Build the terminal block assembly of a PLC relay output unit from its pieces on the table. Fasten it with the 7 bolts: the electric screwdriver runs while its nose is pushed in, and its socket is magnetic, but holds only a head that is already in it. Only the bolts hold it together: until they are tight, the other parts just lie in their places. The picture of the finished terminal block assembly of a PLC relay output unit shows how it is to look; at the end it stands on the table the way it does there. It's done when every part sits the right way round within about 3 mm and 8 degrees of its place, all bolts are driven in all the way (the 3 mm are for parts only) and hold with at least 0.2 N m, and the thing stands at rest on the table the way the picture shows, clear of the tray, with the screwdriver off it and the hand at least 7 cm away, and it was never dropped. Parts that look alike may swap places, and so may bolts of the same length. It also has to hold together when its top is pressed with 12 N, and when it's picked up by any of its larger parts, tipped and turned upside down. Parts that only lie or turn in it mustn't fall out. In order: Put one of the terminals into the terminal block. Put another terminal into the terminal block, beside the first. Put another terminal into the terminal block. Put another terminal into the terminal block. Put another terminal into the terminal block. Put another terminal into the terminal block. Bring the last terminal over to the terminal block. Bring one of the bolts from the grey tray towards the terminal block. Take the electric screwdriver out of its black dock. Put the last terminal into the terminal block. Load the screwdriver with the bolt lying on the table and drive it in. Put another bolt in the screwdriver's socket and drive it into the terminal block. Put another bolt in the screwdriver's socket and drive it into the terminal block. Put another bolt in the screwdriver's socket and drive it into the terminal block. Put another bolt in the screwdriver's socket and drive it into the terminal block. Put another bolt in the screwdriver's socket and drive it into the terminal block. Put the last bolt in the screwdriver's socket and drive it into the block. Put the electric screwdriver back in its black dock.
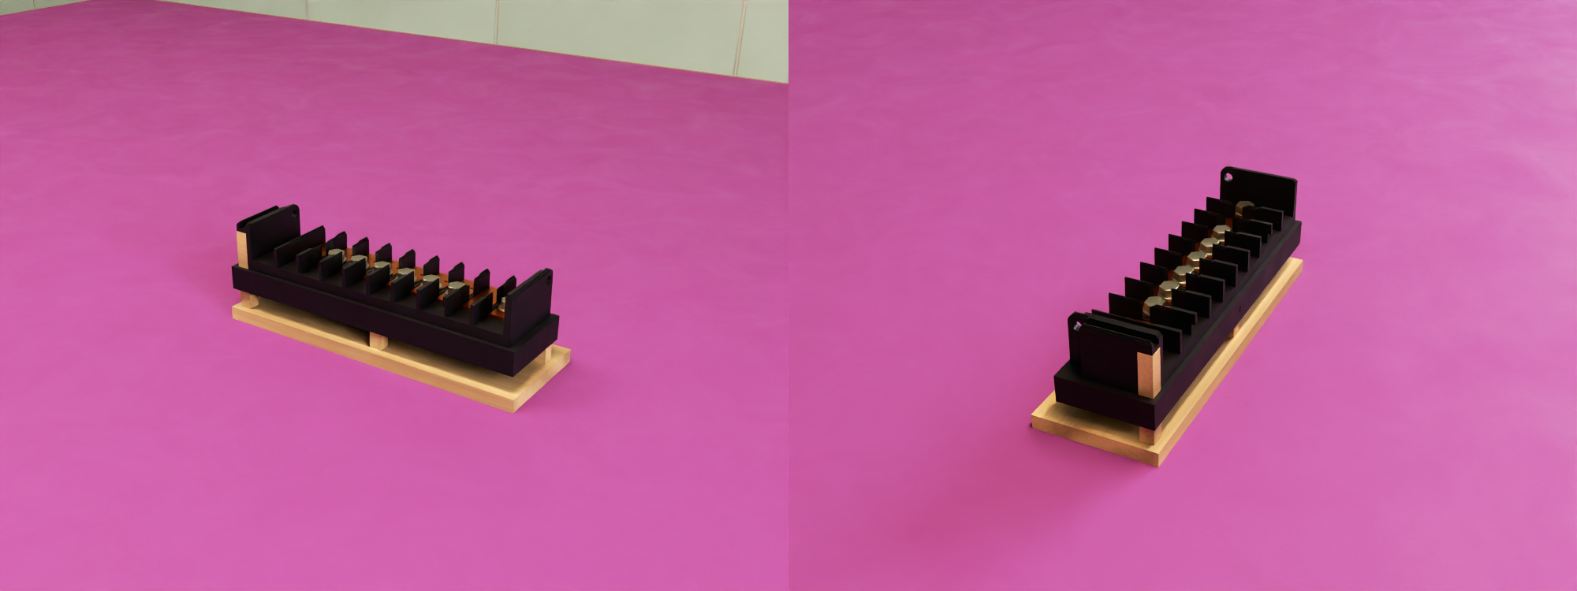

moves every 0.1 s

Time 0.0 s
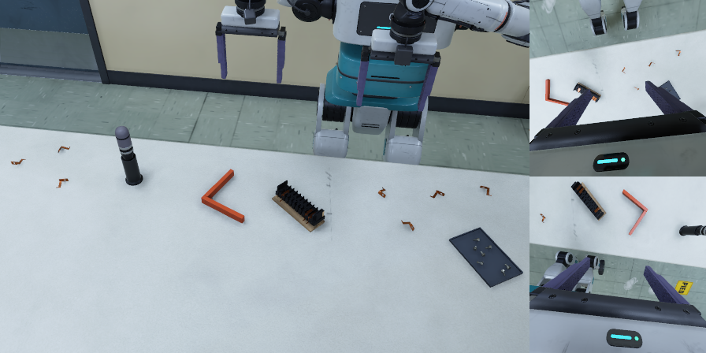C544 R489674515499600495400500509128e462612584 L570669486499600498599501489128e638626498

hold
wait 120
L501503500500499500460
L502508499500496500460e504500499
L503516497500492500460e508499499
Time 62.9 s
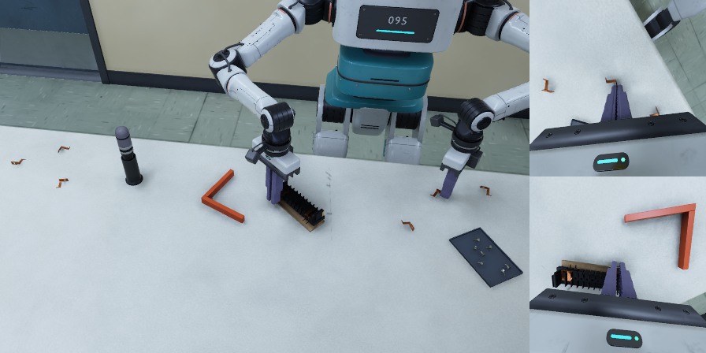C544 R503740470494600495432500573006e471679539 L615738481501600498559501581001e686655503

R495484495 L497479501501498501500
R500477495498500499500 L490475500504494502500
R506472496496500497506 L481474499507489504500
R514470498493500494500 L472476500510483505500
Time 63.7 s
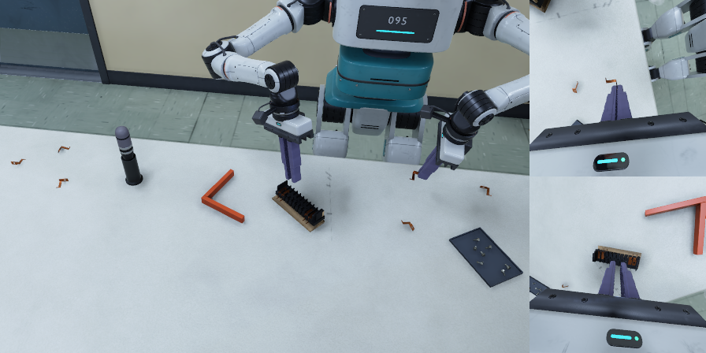C544 R519717468512595472435529571012e465676544 L592718479484596524517479596001e673650497

R549476506482501484500 L460486503520475503500
R549476506483501485500 L459485502521476501500
R549479506485501485500 L458487502522477500500
R545488503487500487500 L461488501521479499500
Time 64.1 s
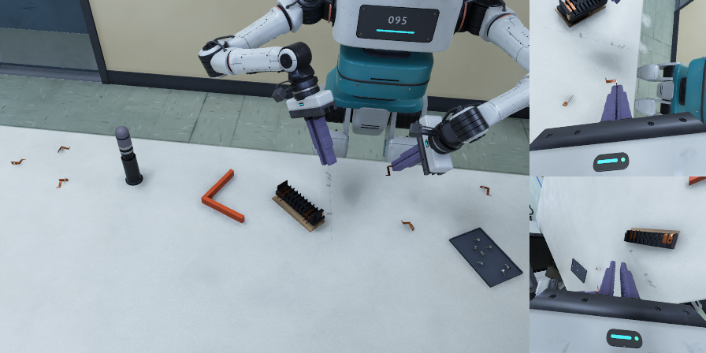C544 R541706470531580448447560560012e463680551 L573711479469584545483448584001e659654494

R540497499490500491500 L467488501519482498500
R532505497494500494500 L475489500515487499500
R523510496 L483493499510492500500
R514510497 L490497500505495499500
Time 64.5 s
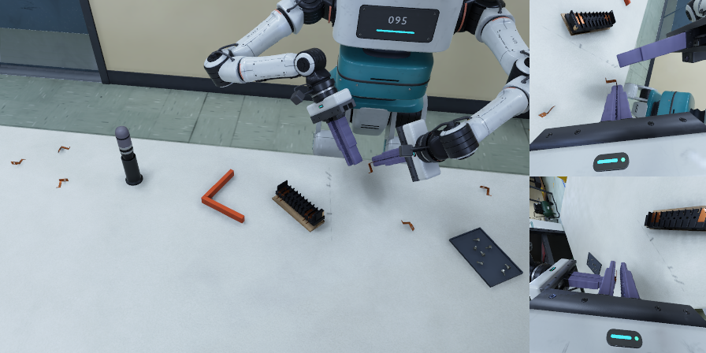C544 R556706469538571440453570554012e467686549 L562707478460572557466431564001e648657493

R508508498
R504504499 L500500500
R501502499
L500500499500500501500
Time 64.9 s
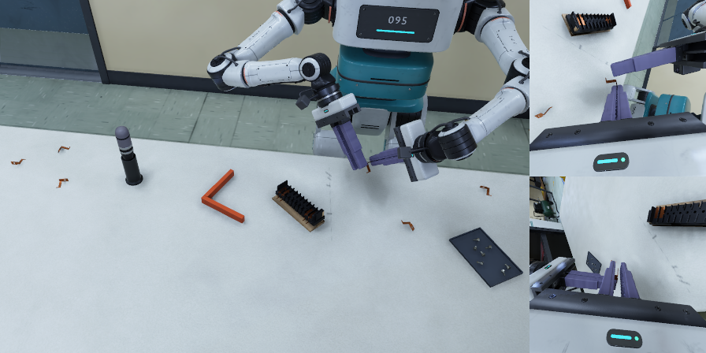C544 R558709469538571441453570554012e468688548 L561706478459572557464430562001e647657493

R500501500
hold
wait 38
R501501499
R503503499
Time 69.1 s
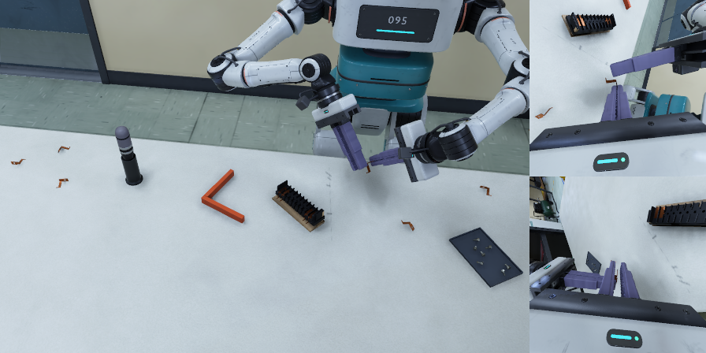C544 R558709468538571441453570554012e468688547 L561706477459571557465430562001e647657493

R504505499
R504506499
R504506498500499499500
R503505497
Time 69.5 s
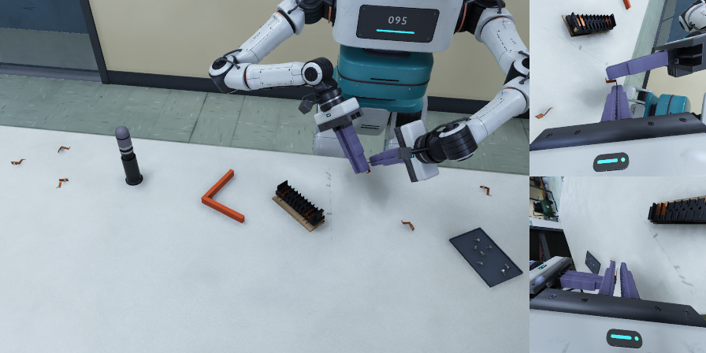C544 R560711468539571441453571553012e469689547 L561706477459571557465430562001e647657493

R503504498500500500500
R502502498
R501501498
hold
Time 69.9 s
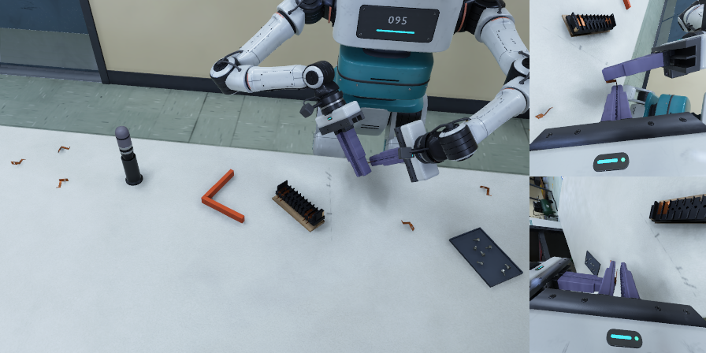C544 R561713467539571441453571553012e470690546 L561706477459571557465430562001e647657493

hold
R500500500500500500488
hold
hold
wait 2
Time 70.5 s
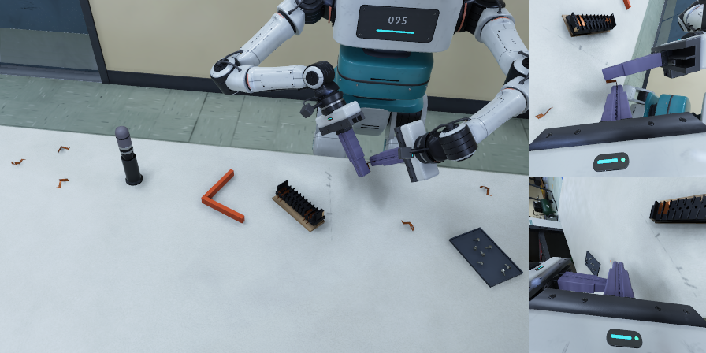C544 R561713467539571441453571553000e470690546 L561706477459571557465430562001e647657493

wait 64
L500500500500500500514
L500500500500500500511
hold
hold
hold
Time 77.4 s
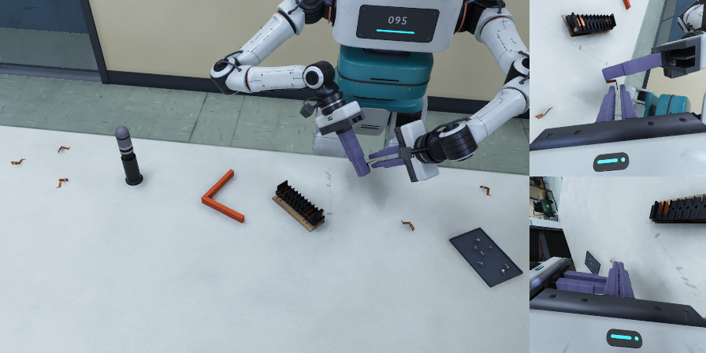C544 R561713467539571441453571553000e470690546 L561706477459571557465430562012e647657493

L501498498
L503495496
R499501500 L507490493500499499500
R497502500501500501500 L512487490500498497500
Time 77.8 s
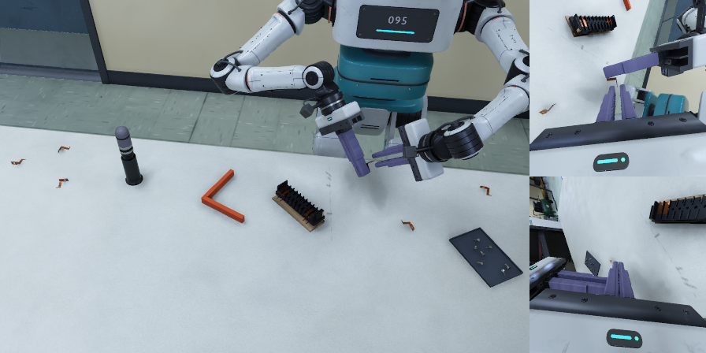C544 R561713467539571441453570553000e470690547 L563703475459572556463431562012e647656493

R490503499504500503500 L519488490501493493500
R482505498507500505500 L525493492503488488505
R472508499510499508500 L530500497503483483500
R462510499513499511500 L533508503503478479500
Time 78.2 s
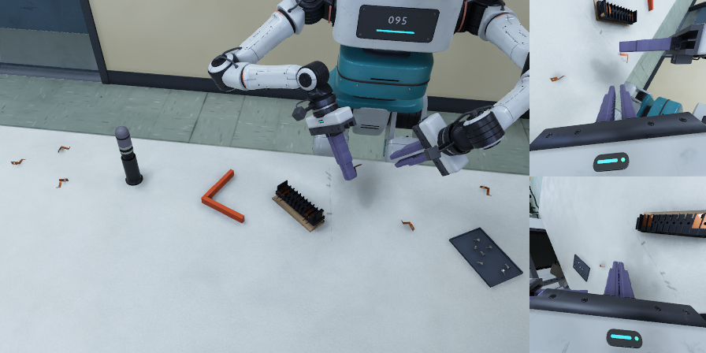C544 R550716466532581451446558561000e469686545 L575702472463578551437439549017e655651493

R455509498515499513500 L536511507503474477500
R452509497516499514500 L538513510503472477497
R449510497517499514500 L538512510503471478500
R448510498517499514500 L538511508502470479500e530480514
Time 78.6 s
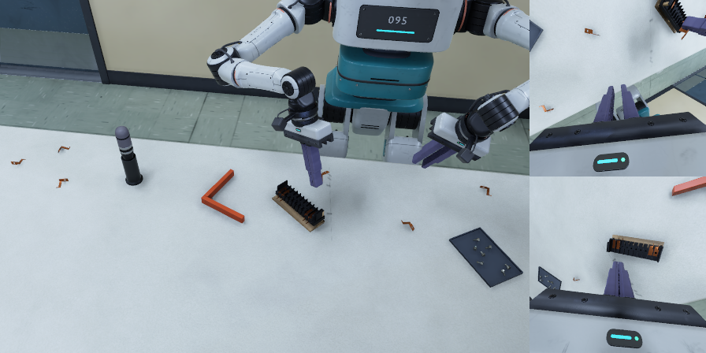C544 R528722466514595474436529571000e469679540 L593709475472587540407465511014e672644498

R451510498516499514500 L539511506500469480507
R457512499514499513500 L539511506500469481500
R466513499511500510500 L539512506499468483500
R475514499508500507500 L539512507498468484500
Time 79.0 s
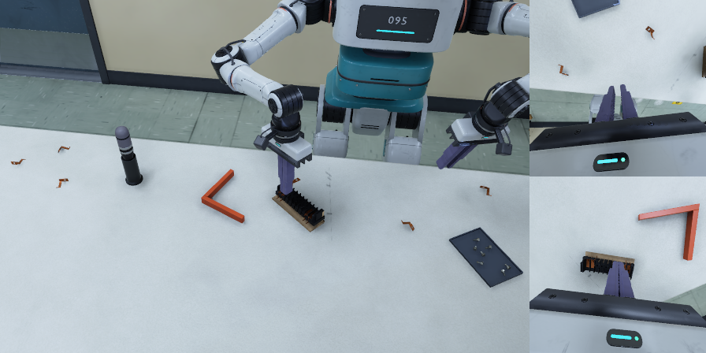C544 R512727466500600492432506573000e473674534 L609714476479594528405488470014e685637505

R486514499504500505500 L539511508497467485500
R495513499 L538511508496466486500
R499510500500500501500 L537512507495466487500e519490520
R499507500 L536513507495467488500e520500518
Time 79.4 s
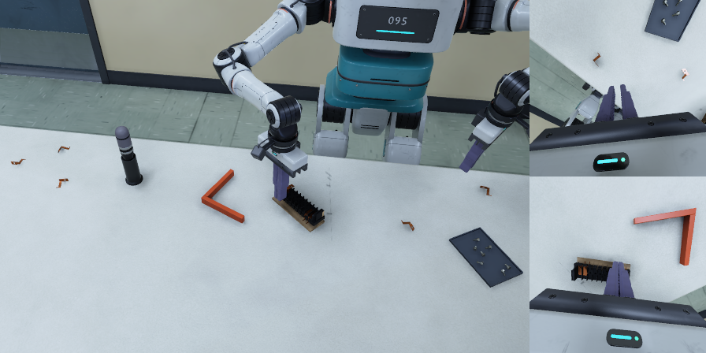C544 R508733466495600496432500573000e474675534 L631720480490599511436502423014e696632515

L534513506495470490500e522511517
R500502500 L530514506495473493500e521516515
L522515505496480495500
L513515504497488496500
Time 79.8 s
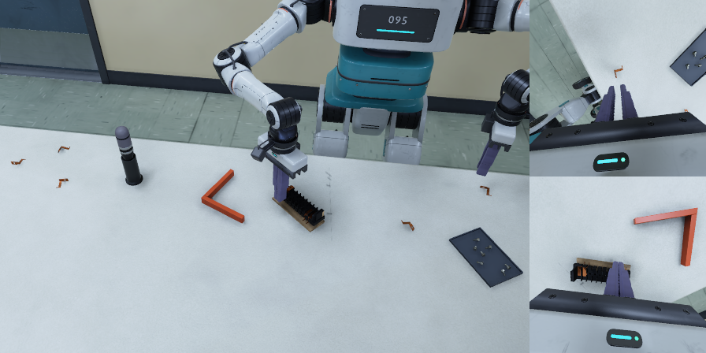C544 R507734466495600496432500573000e474675534 L643726484497600502468501405014e705638522

L506513502498494498500
L502509500
L500505500
hold
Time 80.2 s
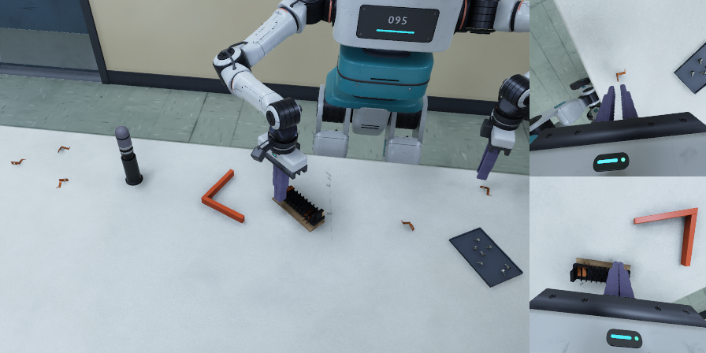C544 R507734466495600496432500573000e474675534 L644729484498600501471500404014e705639522

hold
hold
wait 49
R500501500 L501502499
R500502499 L502504498
